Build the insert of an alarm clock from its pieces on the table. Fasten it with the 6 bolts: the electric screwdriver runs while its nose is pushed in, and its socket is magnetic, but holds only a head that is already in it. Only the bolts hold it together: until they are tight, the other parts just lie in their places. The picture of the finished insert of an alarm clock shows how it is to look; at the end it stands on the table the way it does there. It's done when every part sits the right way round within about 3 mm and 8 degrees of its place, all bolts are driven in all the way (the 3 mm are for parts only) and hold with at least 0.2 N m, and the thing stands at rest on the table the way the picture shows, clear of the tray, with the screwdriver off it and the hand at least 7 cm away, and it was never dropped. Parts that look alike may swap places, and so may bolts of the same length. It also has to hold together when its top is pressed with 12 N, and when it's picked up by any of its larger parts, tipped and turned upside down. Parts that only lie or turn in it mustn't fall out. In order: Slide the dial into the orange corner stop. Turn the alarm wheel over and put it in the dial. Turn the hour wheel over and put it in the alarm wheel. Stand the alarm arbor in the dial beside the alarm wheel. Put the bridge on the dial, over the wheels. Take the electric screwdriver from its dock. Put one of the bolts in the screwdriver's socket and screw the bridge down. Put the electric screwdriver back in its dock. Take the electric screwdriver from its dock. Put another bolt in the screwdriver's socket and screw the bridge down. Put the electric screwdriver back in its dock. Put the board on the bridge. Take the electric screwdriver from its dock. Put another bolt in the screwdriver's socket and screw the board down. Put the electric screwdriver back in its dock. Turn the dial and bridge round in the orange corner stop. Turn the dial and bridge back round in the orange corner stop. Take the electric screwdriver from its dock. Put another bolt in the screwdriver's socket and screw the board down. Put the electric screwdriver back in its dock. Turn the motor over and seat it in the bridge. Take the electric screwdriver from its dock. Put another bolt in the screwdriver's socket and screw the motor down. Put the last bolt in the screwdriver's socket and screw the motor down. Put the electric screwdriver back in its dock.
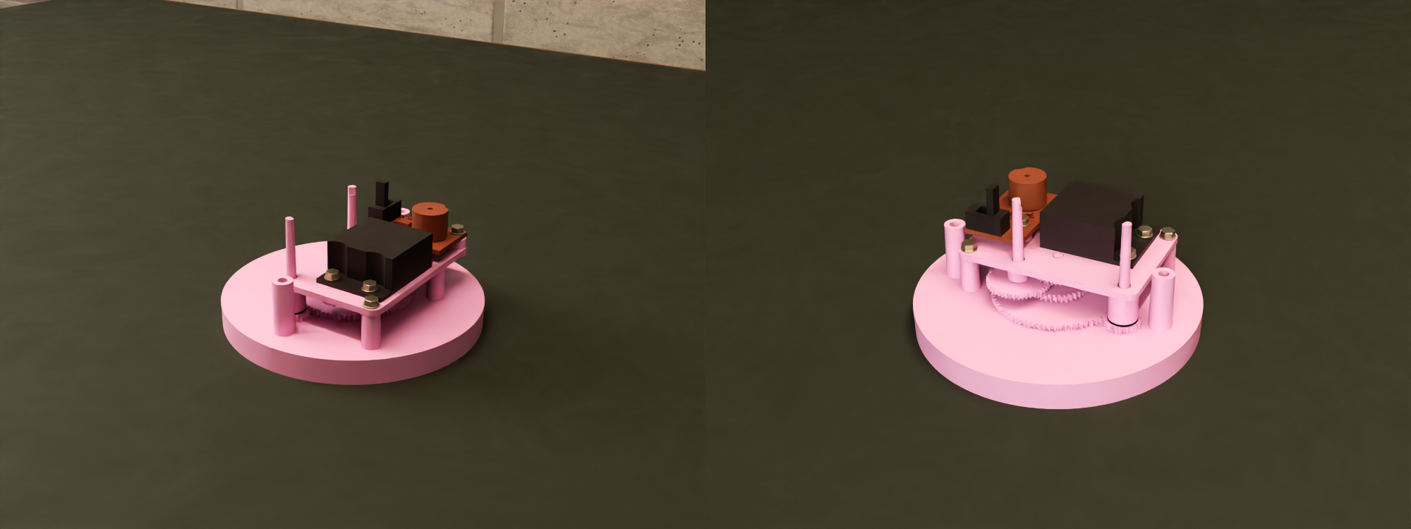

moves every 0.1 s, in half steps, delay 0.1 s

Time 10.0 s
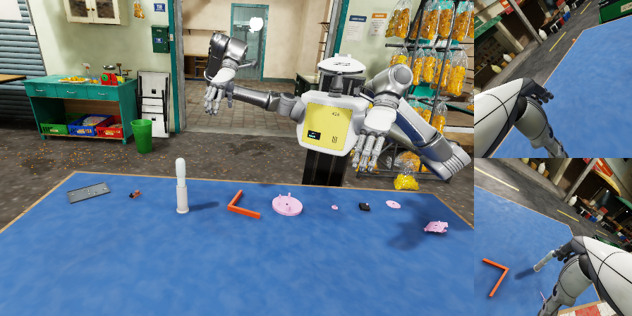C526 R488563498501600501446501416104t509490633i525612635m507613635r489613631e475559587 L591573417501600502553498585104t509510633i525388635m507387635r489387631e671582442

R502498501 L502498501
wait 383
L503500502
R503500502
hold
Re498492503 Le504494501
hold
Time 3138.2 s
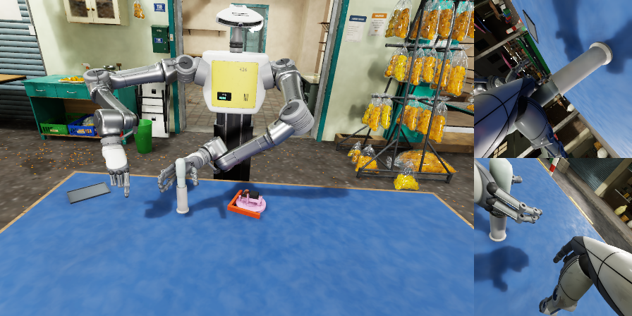C526 R403624449494599514545515412054t511503634i516599636m507547580r489543571e352553540 L453618443500516401598481497104t509510633i525387635m506388635r488388631e557564482

L502492528
L499490540
L499488550
L501488557e490506503
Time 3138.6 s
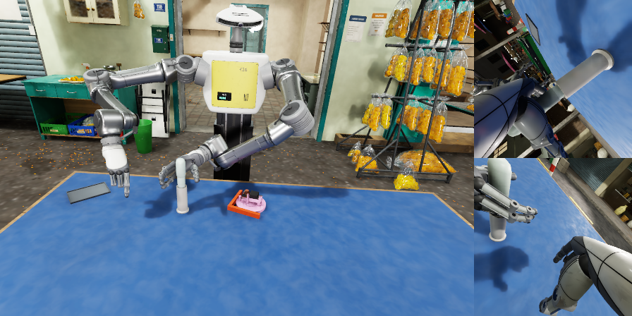C526 R403624449494599514545515412054t511503634i516599636m507547580r489543571e352553540 L453617448500516401598481497104t509510633i525387635m506387635r488387631e557565482

L503490558
L502490560
L503488558e486512502
L504488554
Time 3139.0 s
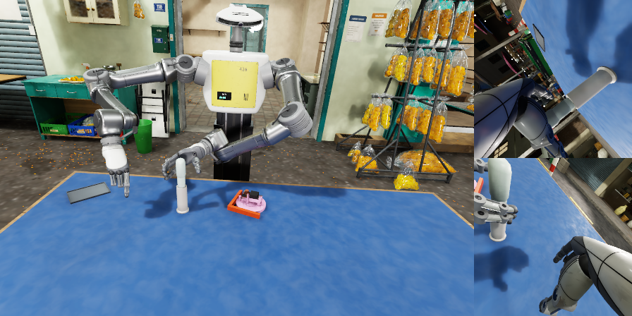C526 R403624449494599514545515412054t511503634i516599636m507547580r489543571e352553540 L453615460499516401598481496104t509510633i525387635m506387635r488387631e556567483

L502490546
L502494536
L502496521e489504502
L503498510
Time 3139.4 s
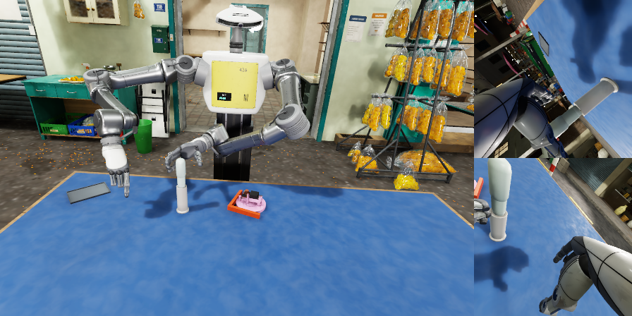C526 R403624449494599514545515412054t511503634i516599636m507547580r489543571e352553540 L454613470499516401598481496104t509510633i525387635m506387635r488387631e554569484

hold
hold
hold
hold
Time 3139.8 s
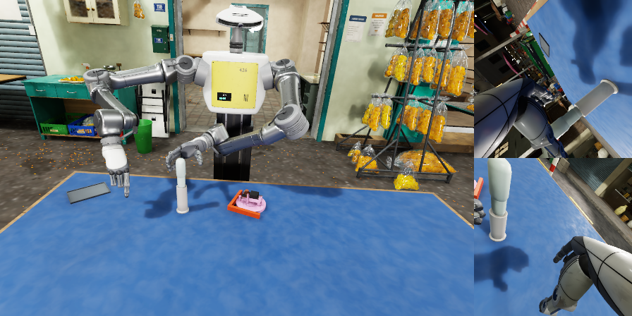C526 R403624449494599514545515412054t511503634i516599636m507547580r489543571e352553540 L454613471500516401598481497104t509510633i525387635m506387635r488387631e553569484

hold
hold
hold
hold
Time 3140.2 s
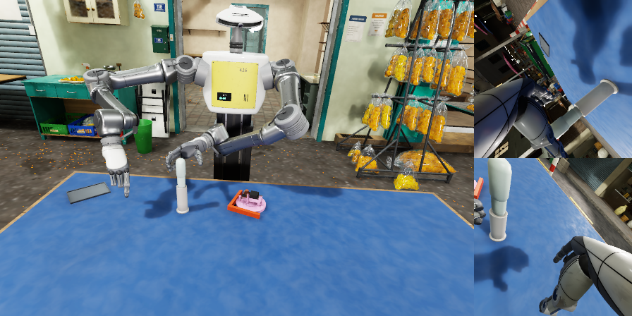C526 R403624449494599514545515412054t511503634i516599636m507547580r489543571e352553540 L454613471500516401598481497104t509510633i525387635m506387635r488387631e553569484

hold
hold
hold
hold
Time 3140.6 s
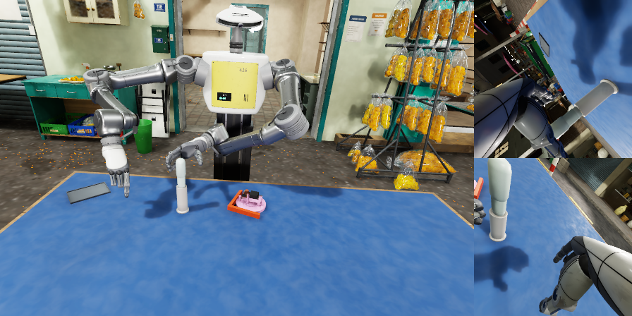C526 R403624449494599514545515412054t511503634i516599636m507547580r489543571e352553540 L454613471500516401598481497104t509510633i525387635m506387635r488387631e553569484

done
